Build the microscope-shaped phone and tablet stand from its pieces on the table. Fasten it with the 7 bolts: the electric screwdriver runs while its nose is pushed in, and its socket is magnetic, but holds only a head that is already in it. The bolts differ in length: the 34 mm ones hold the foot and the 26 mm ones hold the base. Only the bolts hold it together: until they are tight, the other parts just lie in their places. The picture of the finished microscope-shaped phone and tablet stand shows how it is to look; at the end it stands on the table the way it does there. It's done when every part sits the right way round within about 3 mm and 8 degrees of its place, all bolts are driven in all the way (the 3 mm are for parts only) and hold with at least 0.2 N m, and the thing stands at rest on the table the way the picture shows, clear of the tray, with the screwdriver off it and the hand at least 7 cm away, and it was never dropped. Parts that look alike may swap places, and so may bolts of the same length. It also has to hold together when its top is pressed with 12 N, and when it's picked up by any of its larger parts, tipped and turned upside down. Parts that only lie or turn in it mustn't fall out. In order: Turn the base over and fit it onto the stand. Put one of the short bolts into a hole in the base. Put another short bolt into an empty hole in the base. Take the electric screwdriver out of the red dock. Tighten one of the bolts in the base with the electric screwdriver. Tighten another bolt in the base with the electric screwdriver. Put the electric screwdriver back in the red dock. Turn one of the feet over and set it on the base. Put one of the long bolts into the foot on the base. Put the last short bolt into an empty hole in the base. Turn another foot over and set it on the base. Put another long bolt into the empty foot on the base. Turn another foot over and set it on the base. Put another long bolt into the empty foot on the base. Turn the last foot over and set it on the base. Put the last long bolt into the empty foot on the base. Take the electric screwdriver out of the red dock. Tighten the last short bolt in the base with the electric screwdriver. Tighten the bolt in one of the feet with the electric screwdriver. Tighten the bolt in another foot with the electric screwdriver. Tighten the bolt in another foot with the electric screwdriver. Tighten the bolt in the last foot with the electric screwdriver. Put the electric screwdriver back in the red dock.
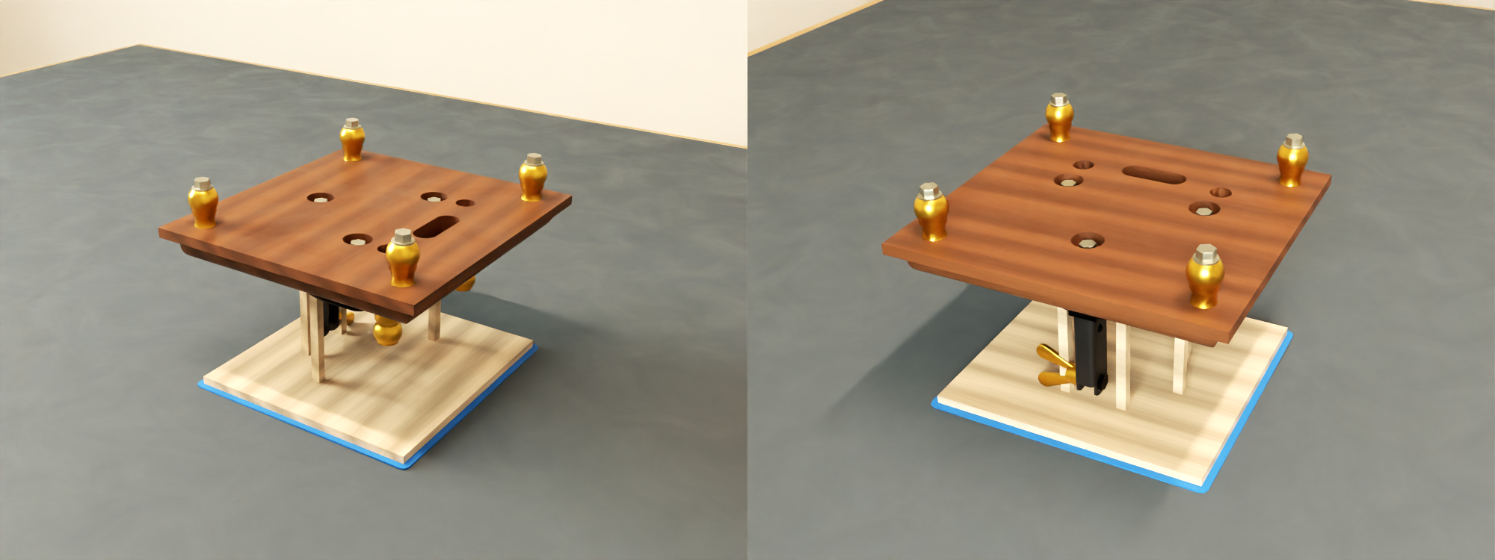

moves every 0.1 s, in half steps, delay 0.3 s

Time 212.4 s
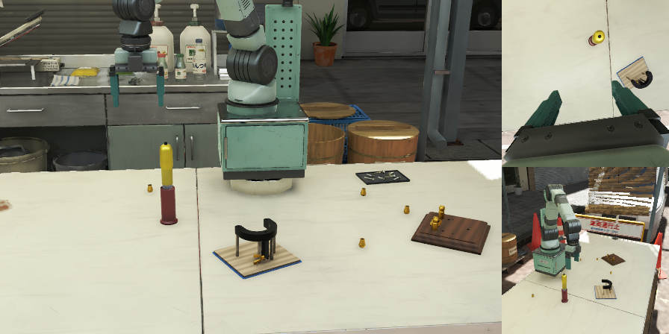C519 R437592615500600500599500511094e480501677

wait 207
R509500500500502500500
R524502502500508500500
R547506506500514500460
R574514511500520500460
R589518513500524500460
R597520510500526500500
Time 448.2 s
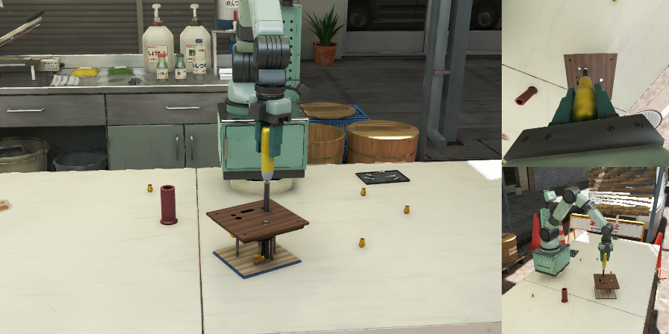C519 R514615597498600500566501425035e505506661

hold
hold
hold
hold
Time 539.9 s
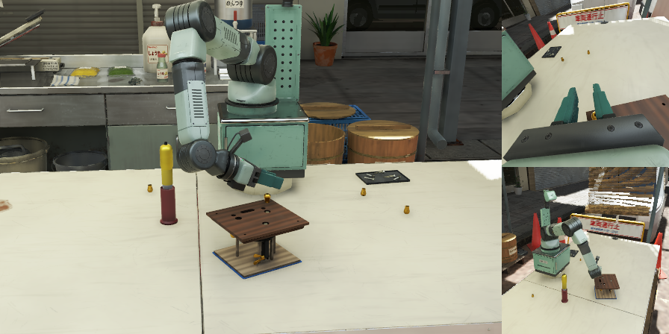C519 R522640620580541544550497413030e467546635

R563512585491446504515
R559514579491448504500
R558514576491452504486
R560516577494454503500
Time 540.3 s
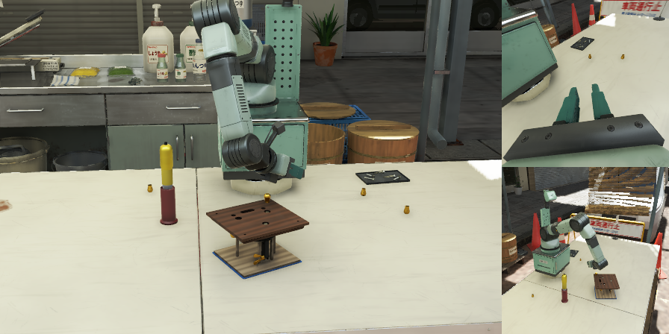C519 R535641638554547570581493442033e483542632

R559516579494454503500
R557516575494456503500
R561518575492456502500
R560522570491456504500
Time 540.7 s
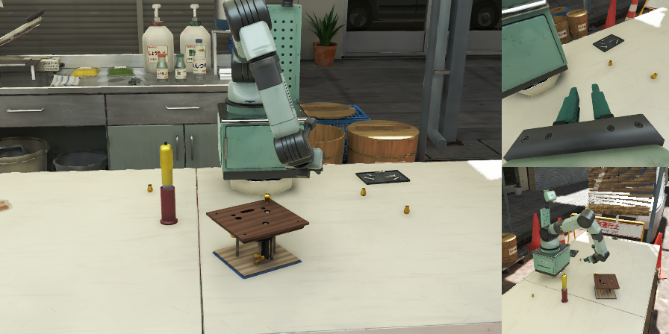C519 R547645655526553581596493474026e502541630

R560524572491456504500
R560524570492458502500
R562524573494456503500
R559526574494456503500
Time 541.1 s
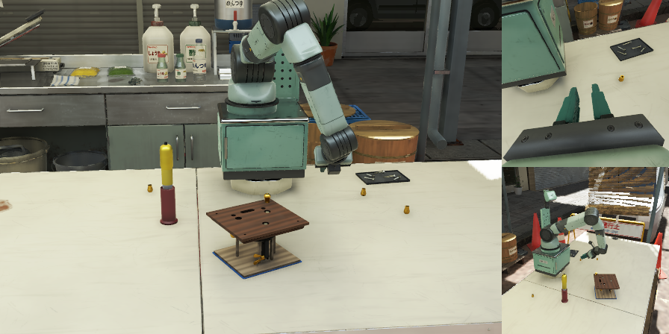C519 R560649670497558582600495507026e523542632

R561524575492458502500
R563522572492458502500
R563522567492456502500
R563526567492454502500
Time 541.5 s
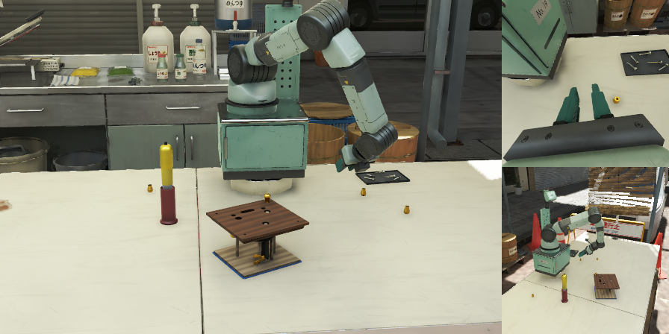C519 R573654686470561573592499539026e547546639

R562526566492456502500
R562524566494454503500
R560522561492454502500
R563522560492450502500
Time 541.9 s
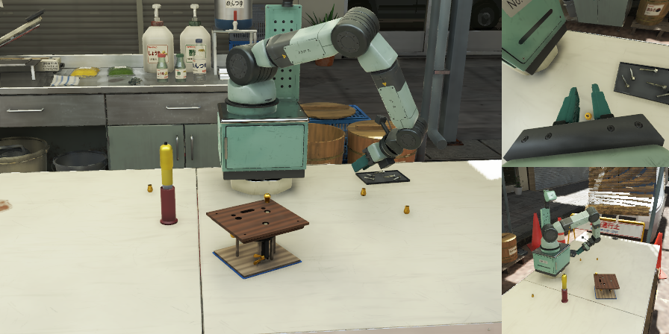C519 R586659701448564556575503566026e570553655

R564522558491448504500
R565522559491446504500
R562520553491446504500
R557518545492446502500
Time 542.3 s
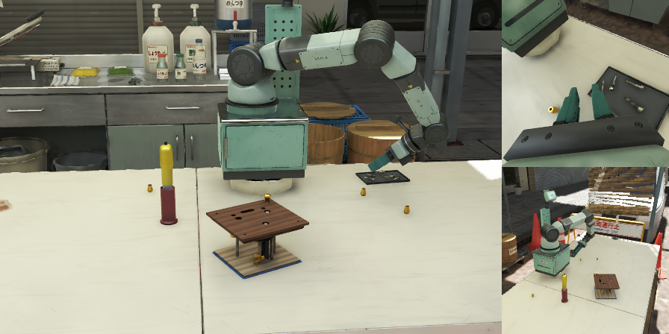C519 R600664714430565530547509588026e586563676

R545514539492452502500
R531508526492464502500
R521504516495476502500
R514504508497488501500
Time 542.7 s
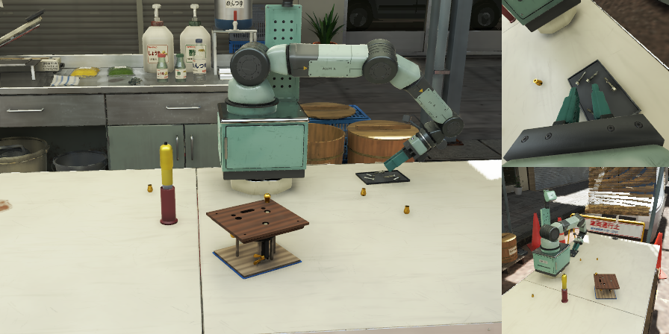C519 R612668725423564496509516598026e595579703

R505502503500494500500
R502502501
hold
hold
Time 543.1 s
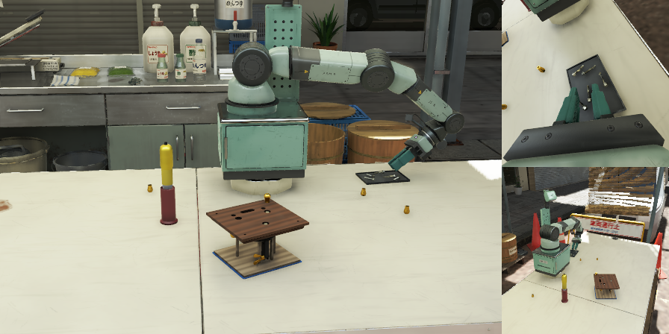C519 R616669728424563483494520598026e595588716

hold
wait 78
R500500500500500500490
R498502499
R498506499
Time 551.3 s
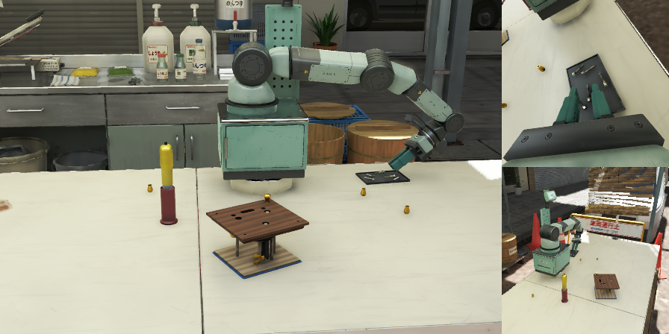C519 R617669728424563482493519598026e595589717

R498508499
R497510498500498500500
R497510496
R499512497
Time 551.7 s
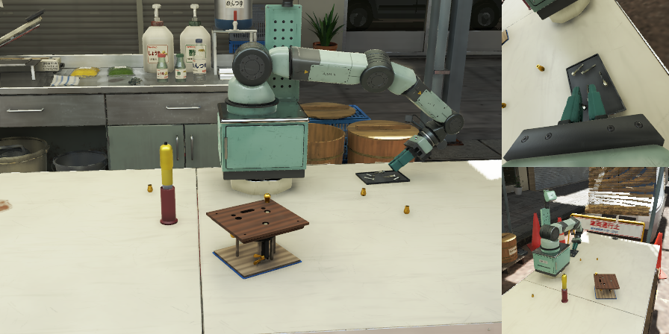C519 R616670728424563482493519598016e595589716

R500512500
R499512502
R499510502
R500508500
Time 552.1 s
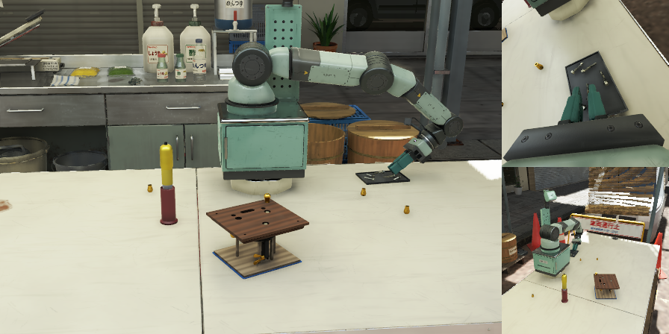C519 R616672728425563482492519598016e595590717

R500506500
R498506499
R498506499
R500500500
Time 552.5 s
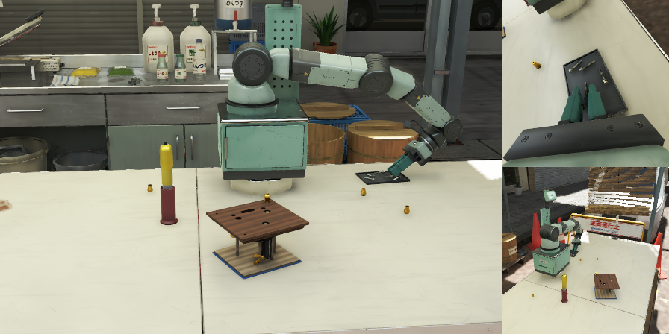C519 R616674728425563482492519598016e595592717

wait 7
R498500499500500500484
hold
hold
hold
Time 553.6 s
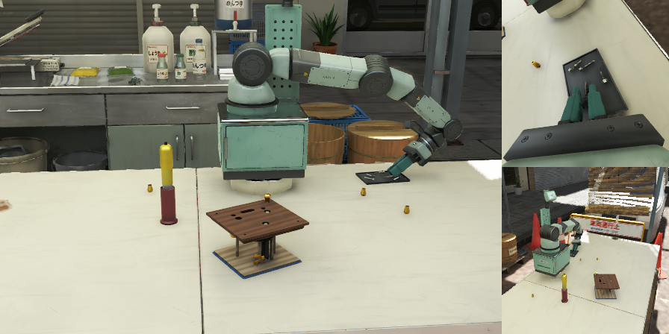C519 R616674728425563482492519598016e595593717

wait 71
R500494500
R498486499501500498500
R492476489500500496500
R482468474500502491500
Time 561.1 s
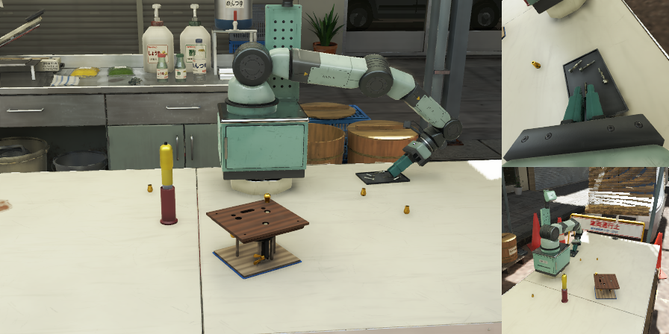C519 R616674728424563482492519598011e595593717

R469468457502502488500
R453476444503502483500
R443480434503502481500
R441478429503504481500
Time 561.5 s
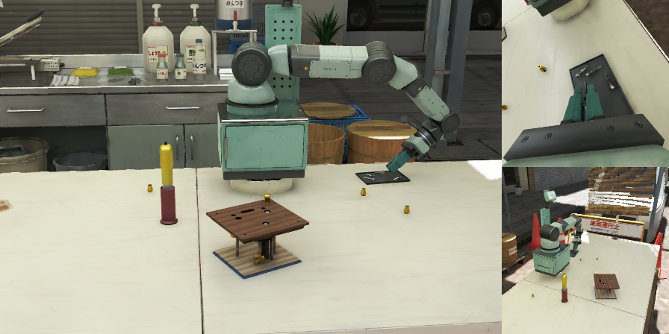C519 R613669724427567482494519598011e595582713

R442474431503502483500
R441472433503502483500
R439474429503502483500
R435474423503502483500
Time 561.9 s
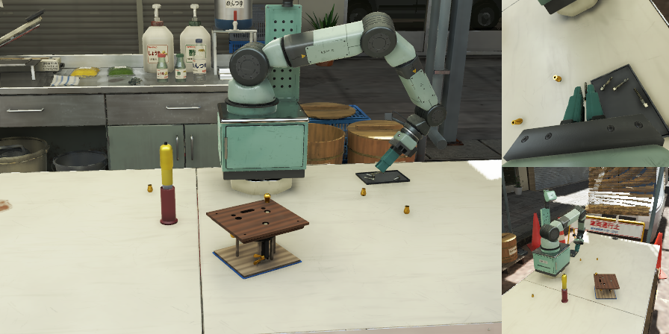C519 R601664710437576485498517598011e591560698

R434474422502502485500
R434474422502502485500
R434474425503502486500
R435474427503502486500
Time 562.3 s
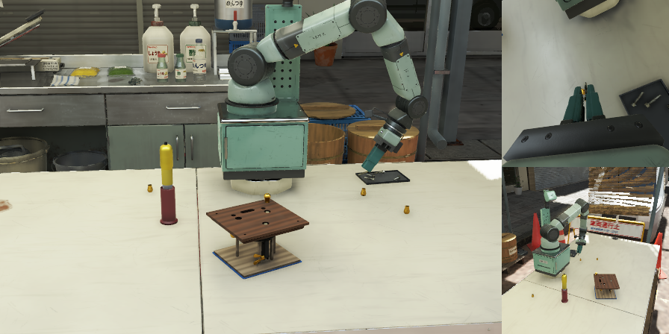C519 R588659695447584487501516599011e582542687

R439474429501502487500
R439472432501502487500
R441474433502502488500
R439474429502502488500
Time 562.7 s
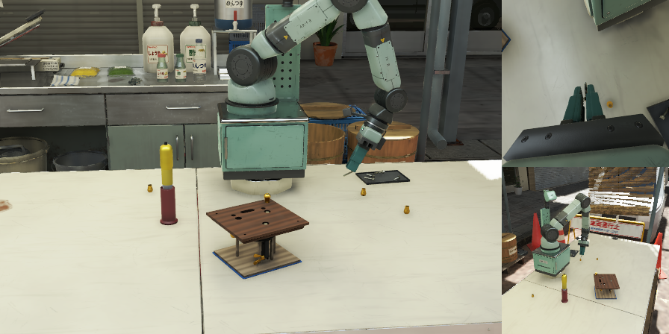C519 R574653679456589490504513599011e569528677

R440476428501502487500
R438476427501502487500
R436476426502502485500
R440476428502502485500
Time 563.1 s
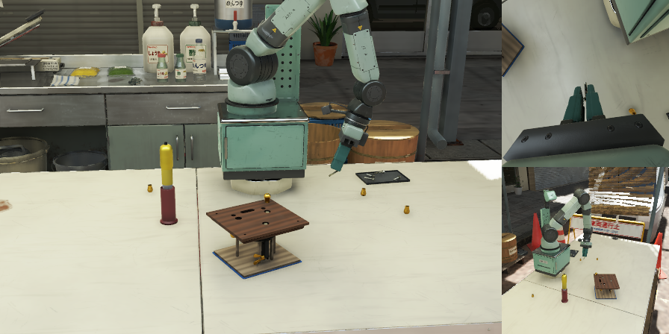C519 R561648664465593492507511599011e554518671

R439474425502502485500
R439476425502502485500
R434478425502502485500
R438480427503502483500
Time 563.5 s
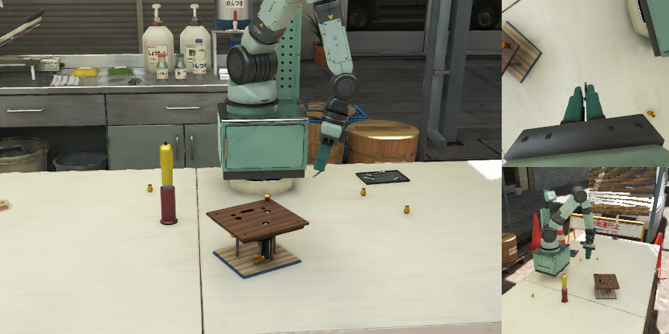C519 R548643648476597494510509599011e538511666

R437482424503502483500
R437484419502502480500
R440490423502502480500
R443494429502502480500
